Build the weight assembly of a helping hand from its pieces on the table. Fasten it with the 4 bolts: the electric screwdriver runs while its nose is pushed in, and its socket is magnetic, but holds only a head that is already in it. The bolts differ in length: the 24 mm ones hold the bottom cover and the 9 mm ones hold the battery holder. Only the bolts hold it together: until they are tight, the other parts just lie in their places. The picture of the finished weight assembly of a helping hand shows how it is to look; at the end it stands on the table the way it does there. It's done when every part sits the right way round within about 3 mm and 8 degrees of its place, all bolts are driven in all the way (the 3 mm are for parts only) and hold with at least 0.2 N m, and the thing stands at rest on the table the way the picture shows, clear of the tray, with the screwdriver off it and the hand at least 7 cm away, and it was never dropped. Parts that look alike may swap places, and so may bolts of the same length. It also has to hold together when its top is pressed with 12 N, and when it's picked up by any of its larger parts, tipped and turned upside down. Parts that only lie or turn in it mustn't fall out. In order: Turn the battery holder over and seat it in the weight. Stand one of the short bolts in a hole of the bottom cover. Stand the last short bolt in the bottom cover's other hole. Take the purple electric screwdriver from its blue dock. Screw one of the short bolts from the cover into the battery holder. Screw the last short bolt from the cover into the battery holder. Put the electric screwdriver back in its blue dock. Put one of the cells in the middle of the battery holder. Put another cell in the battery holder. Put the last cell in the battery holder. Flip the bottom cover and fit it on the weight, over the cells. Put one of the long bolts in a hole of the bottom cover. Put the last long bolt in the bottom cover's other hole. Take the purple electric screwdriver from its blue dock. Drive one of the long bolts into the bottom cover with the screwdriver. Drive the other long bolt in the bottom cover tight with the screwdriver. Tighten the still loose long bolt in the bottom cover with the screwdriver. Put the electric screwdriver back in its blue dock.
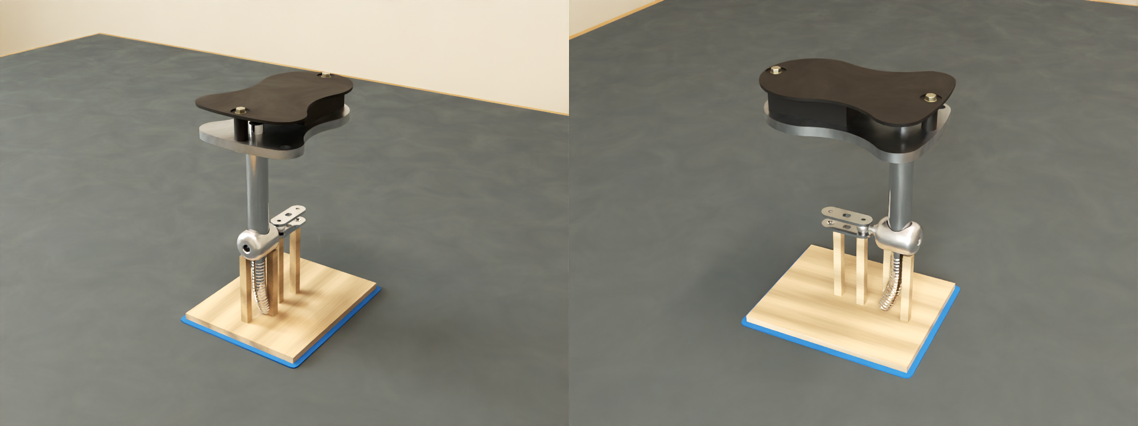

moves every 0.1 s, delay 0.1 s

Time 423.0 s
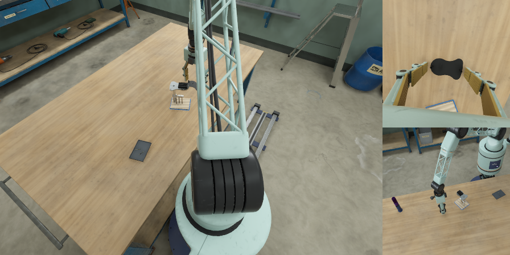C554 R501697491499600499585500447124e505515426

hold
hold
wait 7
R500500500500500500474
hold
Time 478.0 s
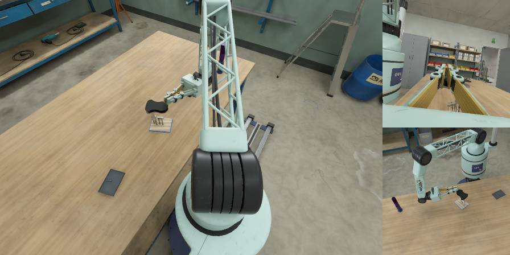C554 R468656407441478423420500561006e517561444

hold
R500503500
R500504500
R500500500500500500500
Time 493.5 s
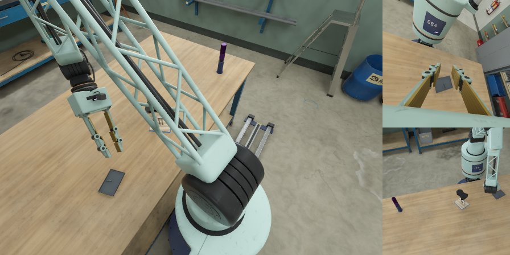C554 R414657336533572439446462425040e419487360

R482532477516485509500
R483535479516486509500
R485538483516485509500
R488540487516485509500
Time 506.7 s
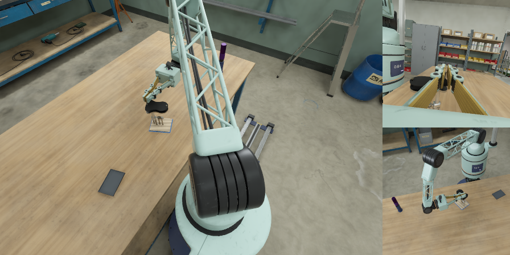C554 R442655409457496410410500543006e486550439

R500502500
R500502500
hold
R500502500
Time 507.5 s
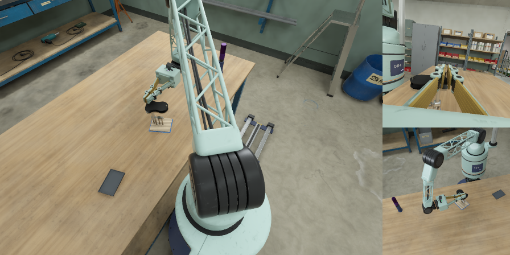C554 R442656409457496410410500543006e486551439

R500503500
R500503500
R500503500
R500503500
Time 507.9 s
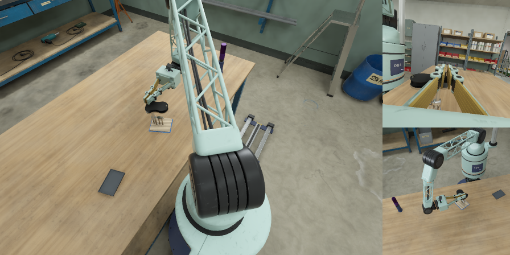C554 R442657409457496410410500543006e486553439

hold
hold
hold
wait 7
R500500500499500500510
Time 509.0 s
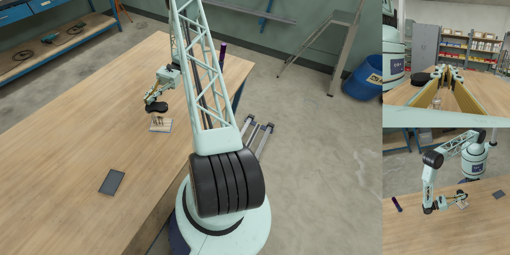C554 R442658409457496410410500543006e486553440

hold
R500500500500500500500
hold
hold
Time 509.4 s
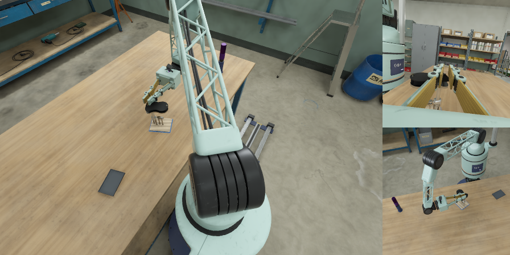C554 R442658409457496410410501543016e486554440

hold
hold
hold
hold
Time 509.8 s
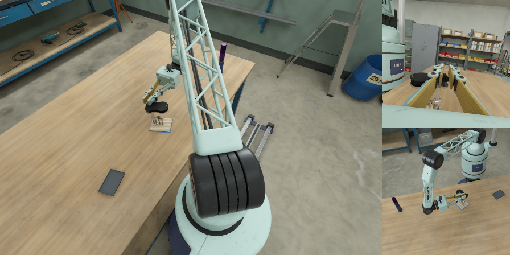C554 R442658409457496410410501543016e486553440

hold
hold
hold
hold
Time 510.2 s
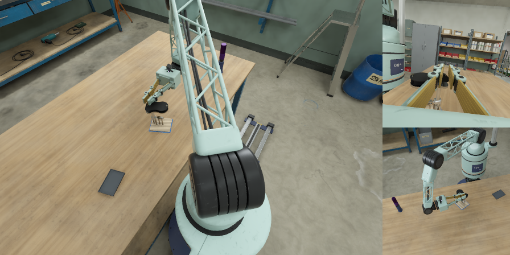C554 R442658409457496410410501543016e486553440

hold
hold
hold
hold
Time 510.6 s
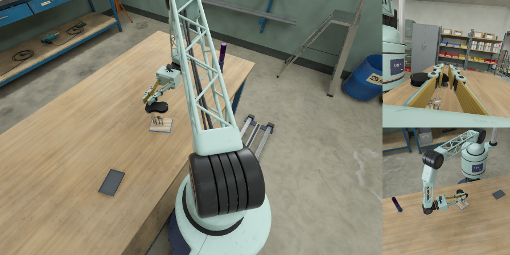C554 R442658409457496410410501543016e486553440

hold
hold
hold
hold
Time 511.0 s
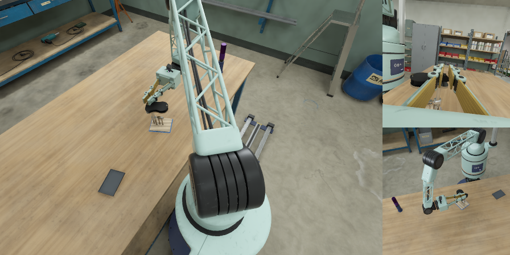C554 R442658409457496410410501543016e486553440

hold
hold
hold
hold
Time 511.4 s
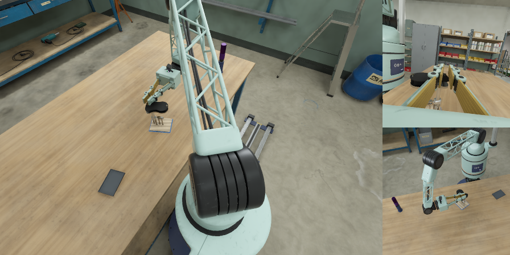C554 R442658409457496410410501543016e486553440

hold
hold
hold
hold
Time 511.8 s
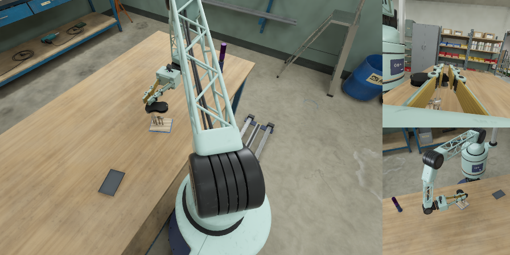C554 R442658409457496410410501543016e486553440

hold
hold
hold
hold
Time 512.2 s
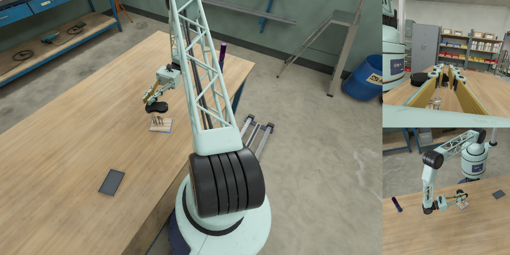C554 R442658409457496410410501543016e486553440

hold
hold
hold
hold
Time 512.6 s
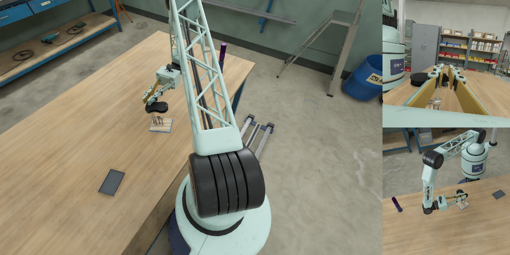C554 R442658409457496410410501543016e486553440

hold
hold
hold
hold
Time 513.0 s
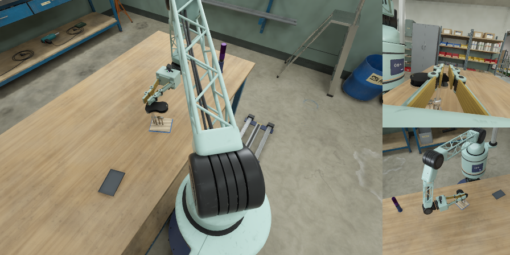C554 R442658409457496410410501543016e486553440

hold
hold
hold
hold
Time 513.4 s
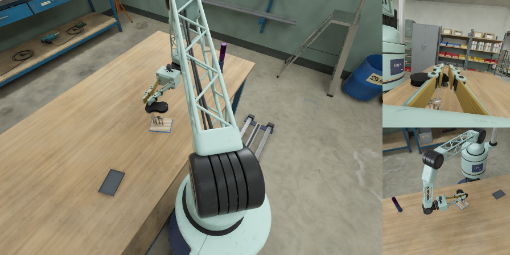C554 R442658409457496410410501543016e486553440

hold
hold
hold
hold
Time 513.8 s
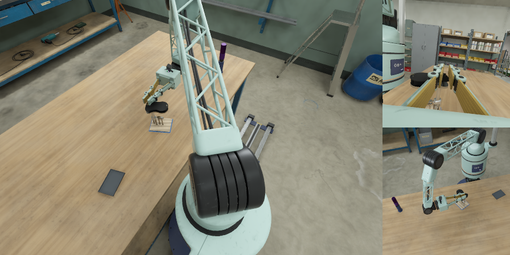C554 R442658409457496410410501543016e486553440

hold
hold
R500497500
R501492501500501500500
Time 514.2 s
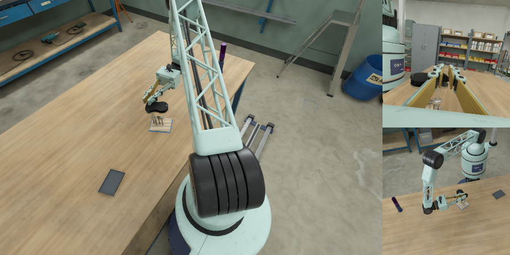C554 R442658409457496410410501543016e486553440

R506486504500504500540
R513482509500507500540
R522481516500511500540
R530483521500514500540
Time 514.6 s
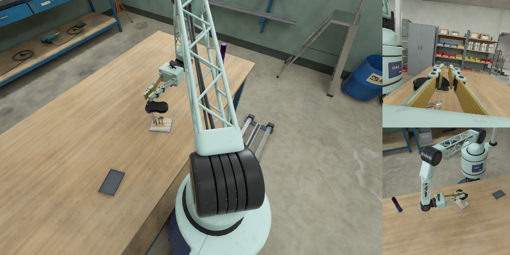C554 R444653411452496412412501548017e491548439

R537487525500517500540
R541493528500518499500
R542498531500519499500
R542500532500519500500
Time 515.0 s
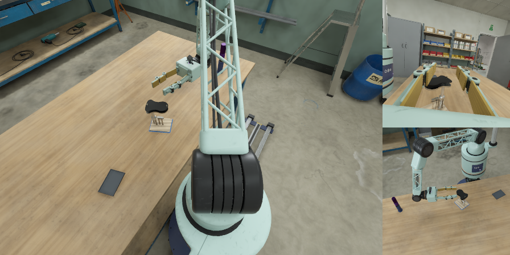C554 R461648422431497427427501569070e514542438

R543501531500518500500
R543501530500518500500
R543502530500519499500
R542504529500519499500
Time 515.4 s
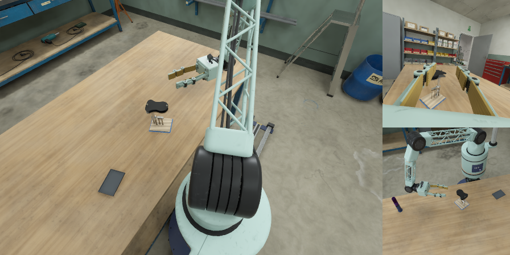C554 R479648435415497448448501585070e539542436

R542504529500519499500
R541505530500519499500
R541505531500520499500
R541506531500520499500
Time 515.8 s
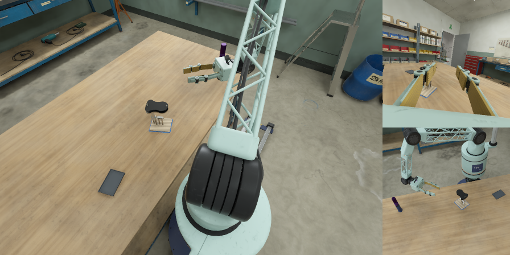C554 R494649446405498469469502595070e560542431

R541505530500520500500
R541506531500520499500
R540507531500520499500
R540508532500520499500
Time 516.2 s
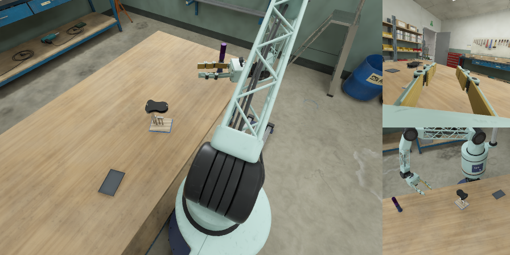C554 R513652460400498499499502600070e578543425

R539509533500520499500
R540508534500520499500
R540508534500520499500
R540508533500521499500
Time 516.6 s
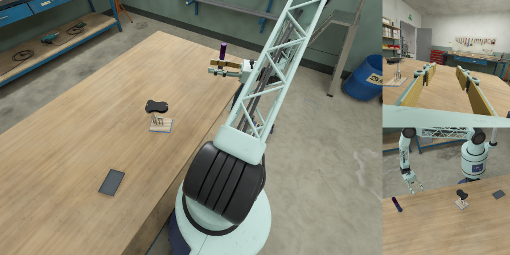C554 R530655473403499525525502597070e590546419

R539510533500521498500
R539511534500521498500
R538512536500521499500
R537512537500521499500
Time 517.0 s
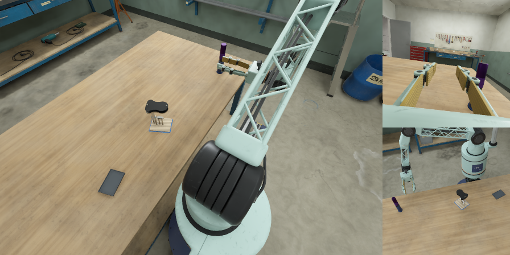C554 R546660487413500550550501587070e598548415

R534513537500521499500
R529514536500520499500
R521515532500518499500
R513513526499515499500
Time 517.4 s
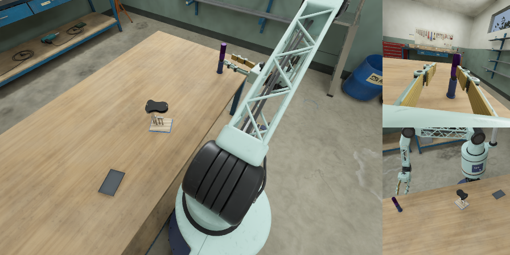C554 R560665502429500570570501571070e601552414

R506509518499511499500
hold
hold
hold
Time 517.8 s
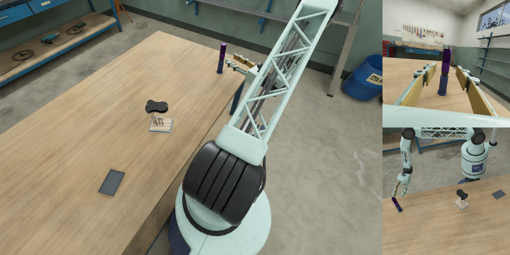C554 R563668508437500578578501563070e599555416

R499501500500501500500
hold
hold
hold
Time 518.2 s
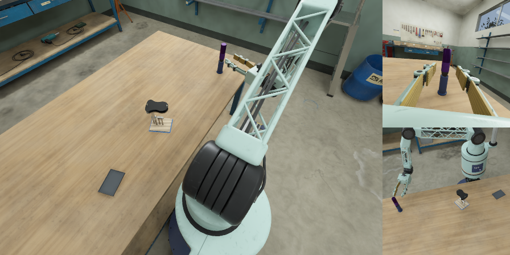C554 R563668508438500578578501562070e599554417

hold
hold
hold
hold
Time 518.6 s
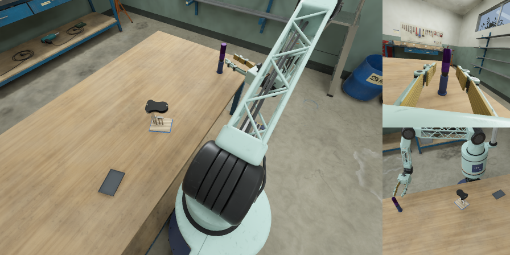C554 R563668508438500578578501562070e599554417

hold
hold
hold
hold
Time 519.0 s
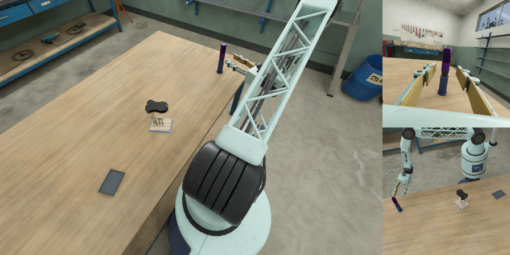C554 R563668508438500578578501562070e599554417

hold
hold
hold
hold
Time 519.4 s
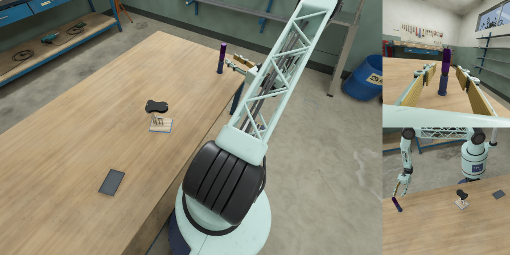C554 R563668508438500578578501562070e599554417

R498500504
R494501508
R490502513
R487503516
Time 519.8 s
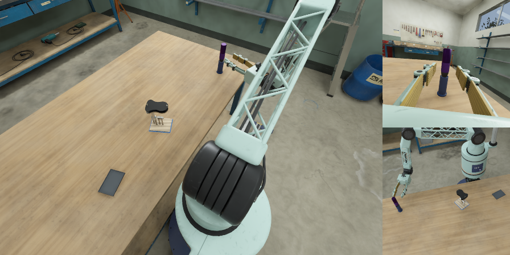C554 R561669510438500578578501562070e597555418

R486503518
R484503519
R484502519
R485501518
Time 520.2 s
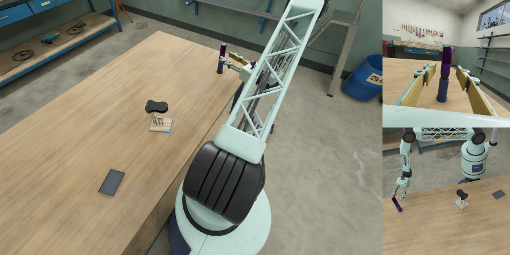C554 R555670518437500578578501563070e592557422

R489500515
R490500512
R493500510
R495499507
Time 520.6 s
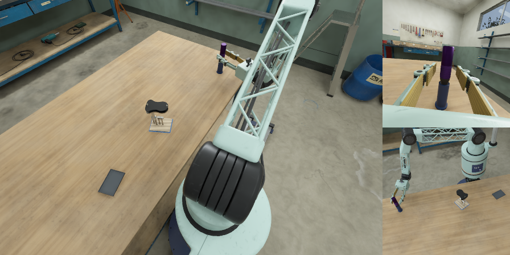C554 R550670524437500578578501563070e586558425

R497499504
hold
hold
R500500500500500500460
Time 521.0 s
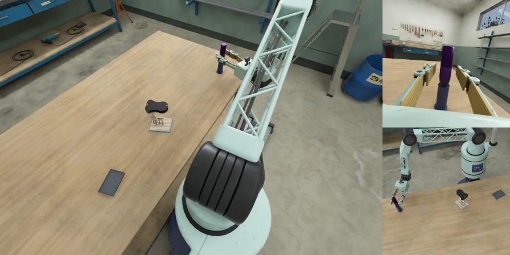C554 R549670525438501578578501562070e585558426

R500500500500500500460
R500500500500500500460
R500500500500500500469
hold
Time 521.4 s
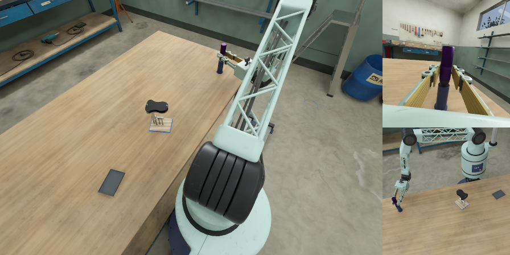C554 R549670525438500578578501562036e585558426

hold
hold
hold
hold
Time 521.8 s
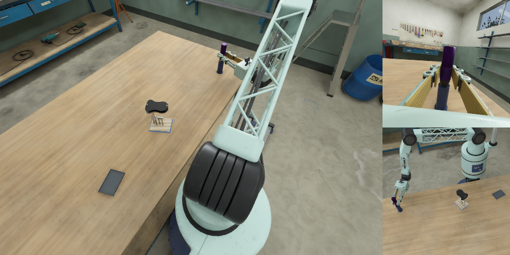C554 R549670525438500578578501562035e585558426

hold
hold
hold
hold
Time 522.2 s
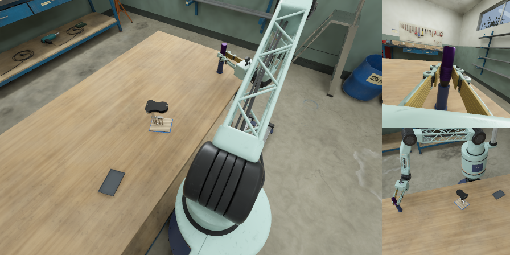C554 R549670525438500578578501562035e585558426

hold
hold
hold
hold
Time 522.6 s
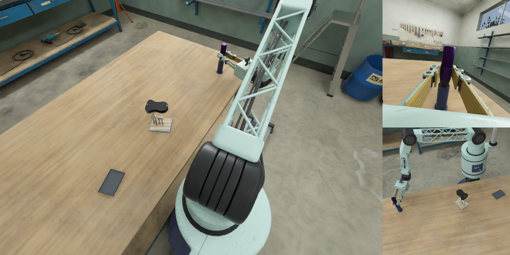C554 R549670525438500578578501562035e585558426

hold
hold
hold
R500497500
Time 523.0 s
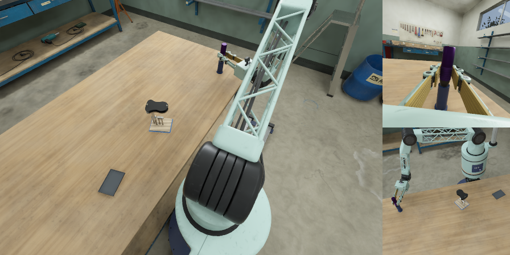C554 R549670525438500578578501562035e585558426

R500492500
R500483500
R499474501
R499466500
